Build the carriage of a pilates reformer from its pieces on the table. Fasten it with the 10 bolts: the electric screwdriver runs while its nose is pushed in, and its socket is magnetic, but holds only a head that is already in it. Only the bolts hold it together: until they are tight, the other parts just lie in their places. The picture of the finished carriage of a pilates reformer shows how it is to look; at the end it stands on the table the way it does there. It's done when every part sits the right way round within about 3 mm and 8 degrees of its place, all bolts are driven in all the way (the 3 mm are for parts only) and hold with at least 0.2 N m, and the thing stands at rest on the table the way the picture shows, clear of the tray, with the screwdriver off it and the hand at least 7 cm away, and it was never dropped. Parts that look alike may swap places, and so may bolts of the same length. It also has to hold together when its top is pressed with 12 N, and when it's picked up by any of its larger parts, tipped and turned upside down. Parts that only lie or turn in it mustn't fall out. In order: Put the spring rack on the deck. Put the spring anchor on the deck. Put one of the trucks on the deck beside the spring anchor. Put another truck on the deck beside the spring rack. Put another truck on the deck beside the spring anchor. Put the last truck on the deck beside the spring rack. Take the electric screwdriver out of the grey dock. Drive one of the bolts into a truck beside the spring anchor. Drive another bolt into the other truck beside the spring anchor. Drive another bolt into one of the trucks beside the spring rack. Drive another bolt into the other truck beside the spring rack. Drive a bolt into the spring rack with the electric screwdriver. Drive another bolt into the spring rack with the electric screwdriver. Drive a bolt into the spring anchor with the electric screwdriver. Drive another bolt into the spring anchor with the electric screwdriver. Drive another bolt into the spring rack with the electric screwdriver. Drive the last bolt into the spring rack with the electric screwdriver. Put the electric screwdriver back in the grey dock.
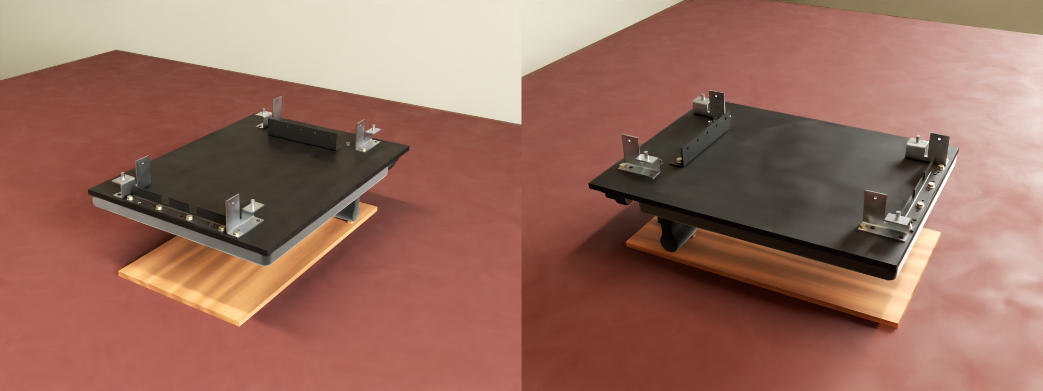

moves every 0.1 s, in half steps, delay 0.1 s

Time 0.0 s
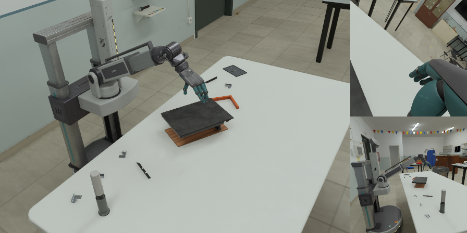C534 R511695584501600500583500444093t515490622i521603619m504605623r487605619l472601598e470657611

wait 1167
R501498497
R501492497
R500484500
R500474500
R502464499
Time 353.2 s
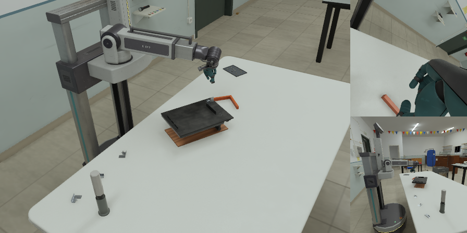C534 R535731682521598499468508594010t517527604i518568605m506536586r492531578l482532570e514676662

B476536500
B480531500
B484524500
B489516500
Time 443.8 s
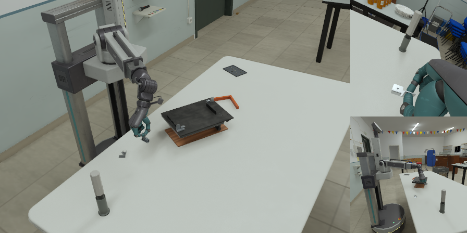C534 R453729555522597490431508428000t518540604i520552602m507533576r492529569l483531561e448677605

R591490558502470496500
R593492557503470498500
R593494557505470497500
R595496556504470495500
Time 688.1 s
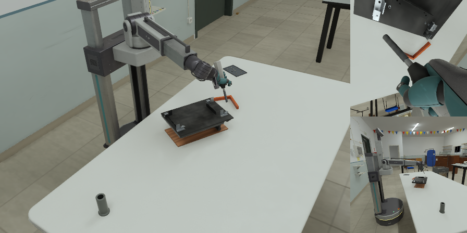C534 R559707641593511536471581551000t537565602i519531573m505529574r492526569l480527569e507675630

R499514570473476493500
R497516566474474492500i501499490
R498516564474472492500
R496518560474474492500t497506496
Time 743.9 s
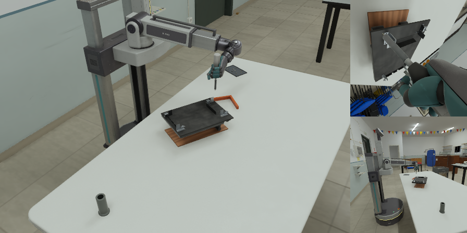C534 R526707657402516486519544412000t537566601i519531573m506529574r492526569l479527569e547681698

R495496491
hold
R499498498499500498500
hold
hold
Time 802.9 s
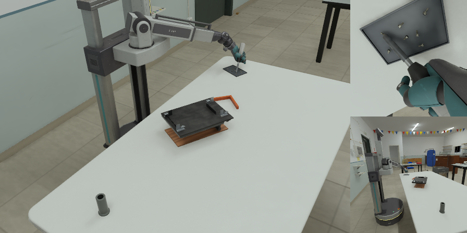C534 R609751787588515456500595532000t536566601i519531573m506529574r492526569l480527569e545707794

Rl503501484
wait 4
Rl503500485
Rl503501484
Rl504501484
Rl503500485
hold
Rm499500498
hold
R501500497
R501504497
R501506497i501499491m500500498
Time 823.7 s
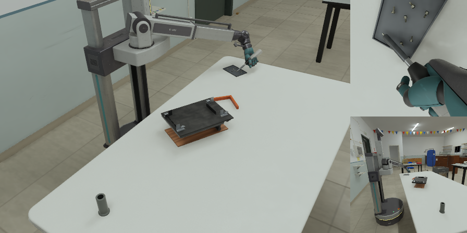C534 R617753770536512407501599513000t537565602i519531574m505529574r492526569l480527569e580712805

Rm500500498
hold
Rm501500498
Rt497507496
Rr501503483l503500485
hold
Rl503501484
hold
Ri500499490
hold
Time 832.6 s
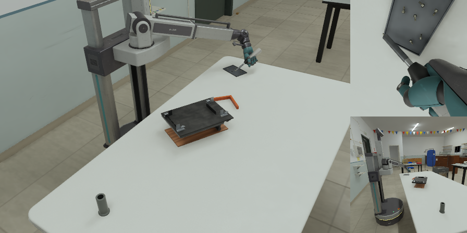C534 R613748764531509405505599511000t536565602i519531574m506529574r491526569l479527569e578709802

R449474419494524485500t498506497
R444472415492524486500
R442472416492524486500
R440472417492526486500m499500498
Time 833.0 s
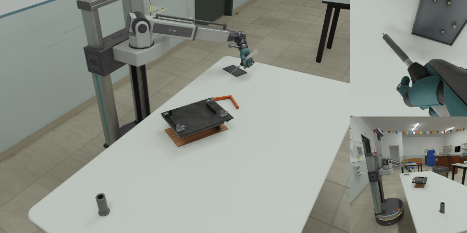C534 R601742746515501401517599504000t536565602i519531574m506529574r491526569l479527569e570707790

R440472419492526486500
R439474422494526485500i501499490m500499498
R439476422494524485500
R439476422493524488500
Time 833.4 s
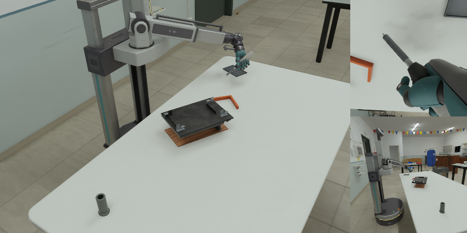C534 R587736730496495400527596494000t536565602i519531574m505529574r491526569l479527569e563704778

R438474420492526486500r501503483
R436474421492526486500t498506496
R434474422492526486500
R434474422492526486500
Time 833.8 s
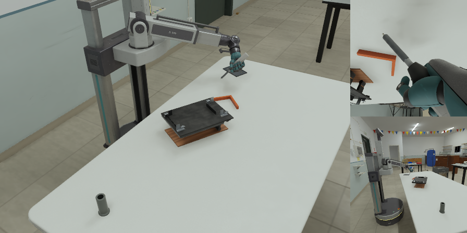C534 R573731713477489403534592482000t537565602i519531574m505529574r492526569l479527569e555702765

R434476422494526485500
R431476424494526485500
R429476425491526484500
R429476425491526484500
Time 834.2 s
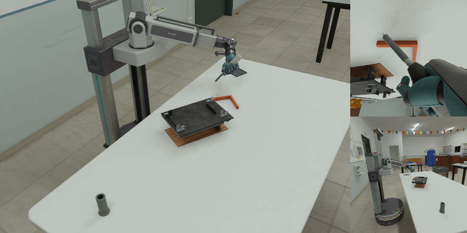C534 R558726698458487410539587469000t537565602i519531574m505529574r492526569l479527569e548699751

R427476426492526486500
R427476426494526485500r500503483l504501484
R426478427493526483500
R427478429491526484500
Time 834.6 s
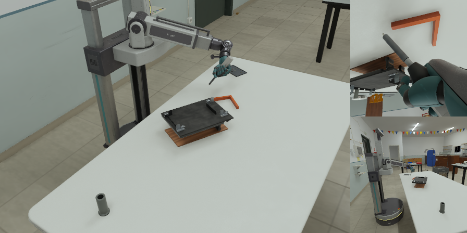C534 R541721683440487421541580456000t537565602i519531574m505529574r492526569l480527569e540696738

R427478429491528484500
R425478430493528483500
R422478429492528482500
R422480429490528483500l503501484
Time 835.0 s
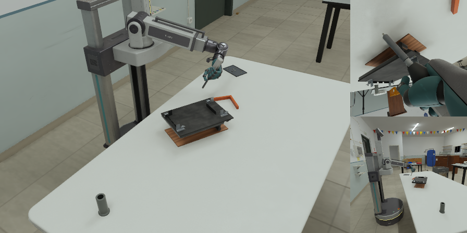C534 R524716669424490435539572443000t537565602i519531574m505529574r492526569l480527569e532693723

R422482429491528484500
R421482430491528484500
R421482430490528483500
R421484430491528480500l503500485
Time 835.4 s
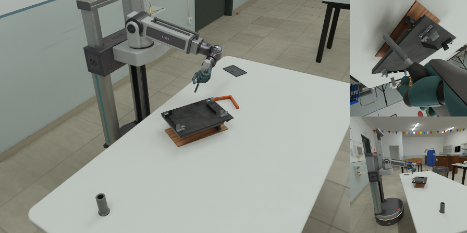C534 R507713655412495454533563430000t537565602i519531574m505529574r492526569l479527569e523690708

R422486432492528482500l503501484
R419484431490528483500
R419484431489530481500
R420484433489530481500
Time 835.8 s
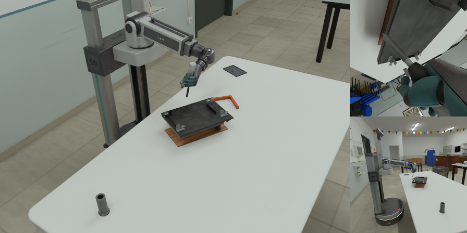C534 R489710641404504474524553419000t537565602i519531574m505529574r492526569l479527569e513686692

R426486439490528483500r499503483
R434490446491524484500
R447492457493520488500
R463494468495514491500
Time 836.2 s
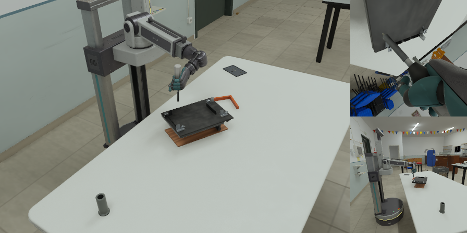C534 R473708630401514493512545412000t537565602i519531574m505529574r491526569l479527569e503681676

R479496480496508493500t497506497m501500498
R492498491r500503483
hold
hold
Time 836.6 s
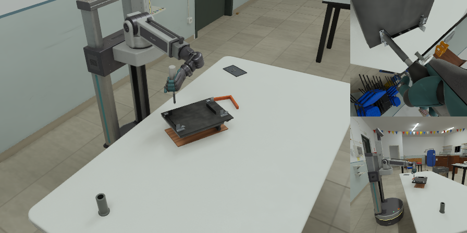C534 R469707627402518499509543410000t537565602i519531574m506529574r491526569l479527569e500680670

hold
R502500499499500498500m500500498
Ri500499490
hold
R501498497501500497500
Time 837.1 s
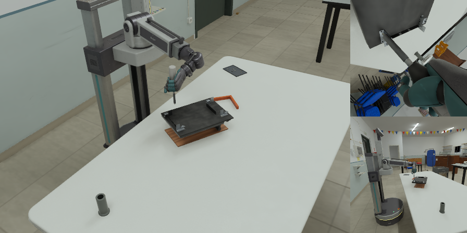C534 R469708627402518498509542410000t536565602i519531574m506529574r492526569l479527569e500680671

hold
R502498499m499500498
hold
hold
hold
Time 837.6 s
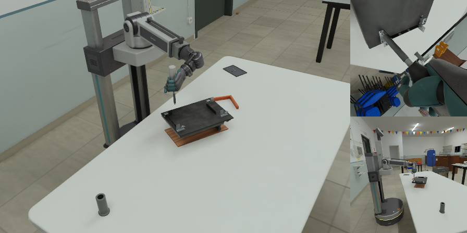C534 R469707627402518498509542410000t536565602i519531573m505529574r492526569l479527569e500680670

hold
Rr501503483
Rm501500498
Rt498506496
hold
hold
hold
Rr500503483
hold
hold
Ri501498490
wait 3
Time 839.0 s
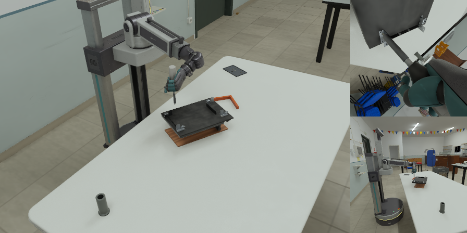C534 R469707627402518498509543410000t537565602i519531573m506529574r492526569l479527569e500680670

Rm500500499
hold
hold
Rm499500498l503501485
hold
hold
hold
Ri500499490
hold
Rm501500498r499503483
hold
hold
hold
Ri501499490
hold
Rr500503483
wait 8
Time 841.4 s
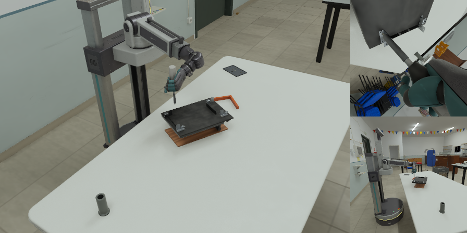C534 R469707627402518498509543410000t537565602i519531574m506529574r492526569l479527569e500680670

Rm500500498
hold
Ri500499490
Rt497506497r501503483
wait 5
Rm499500498
Rr500503483
hold
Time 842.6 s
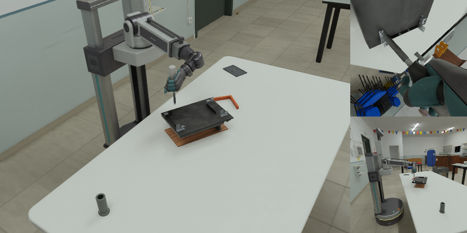C534 R469707627402518498509543410000t536565602i519531573m505529574r492526569l479527569e500680670

hold
Ri501499490
Rm501500498
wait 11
Rr499503483
hold
Rt498506496
hold
hold
hold
hold
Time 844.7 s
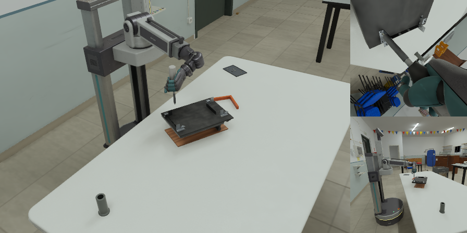C534 R469707627402518498509543410000t537565602i519531574m506529574r491526569l479527569e500680670

Rr500503483
hold
hold
Rt498505497
hold
Rm499500499
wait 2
Rm500500498
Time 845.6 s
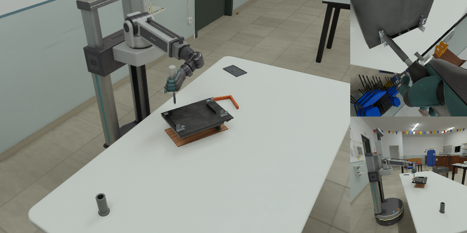C534 R469707627402518498509543410000t537565601i519531573m505529574r492526569l479527569e500680670

hold
Rr501503482
hold
Rm501500498
Rt497506497
Ri500500490
hold
hold
Rr500503483
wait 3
Rm500499498
R497500495i500499491
R490500487499500498500
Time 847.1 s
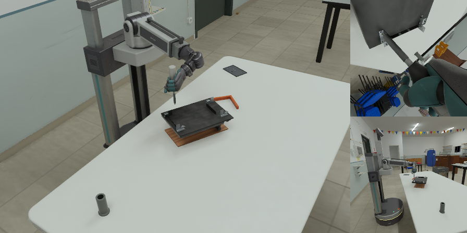C534 R469707627402518498509542410000t536565602i519532573m506529574r492526569l479527569e500680670

R480502477
R472510468499498498500
R473520469i501499491
R485532481
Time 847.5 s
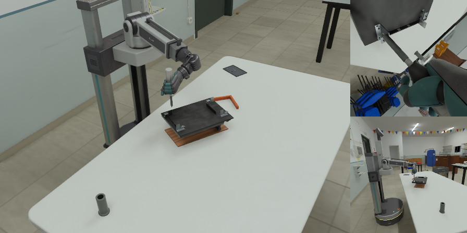C534 R464709622402518498510542410000t536565602i519532573m506528574r492526569l479527569e496681667

R496536493
R502530499m500500498
R502518499
R502508499r499503482
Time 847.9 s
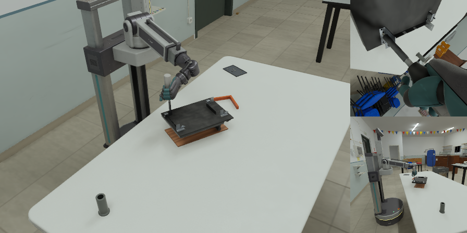C534 R463716620402518498510542410000t536565602i519532573m506529574r492526569l479527569e495687665

hold
hold
hold
hold
Rt498506496
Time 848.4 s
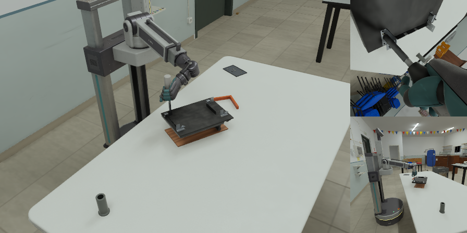C534 R463717620402518498510542410000t536565602i519532573m506529574r491526569l479527569e495688665

hold
Rm499501498r500503483
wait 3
Rm500500498
Rm501500498
Ri501498491
